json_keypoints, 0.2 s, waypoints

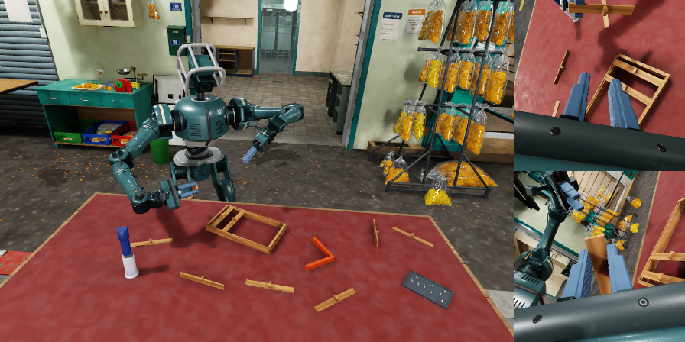R 543 -189 988, -9 100 4, 72 9 -68, 20. L 513 50 1061, 15 -77 -63, -67 39 -63, 24. Base. Camera 1588 -427 1625, -79 39 -47, 43 90 3
{"right": {"points": [553.0, -308.4, 982.8, 528.4, -190.7, 1001.2, 557.0, -187.2, 974.1]}, "left": {"points": [495.0, 142.1, 1136.2, 498.0, 58.7, 1047.2, 527.4, 41.8, 1074.8]}, "base": [0.0, 0.0, 0.000]}

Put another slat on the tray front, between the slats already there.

{"right": {"points": [561.7, -258.4, 979.7, 542.0, -144.3, 1013.0, 556.5, -139.8, 1000.0]}, "left": {"points": [494.9, 142.2, 1136.0, 497.9, 58.8, 1047.0, 527.2, 41.9, 1074.6]}, "base": [0.1, 0.0, 0.000]}
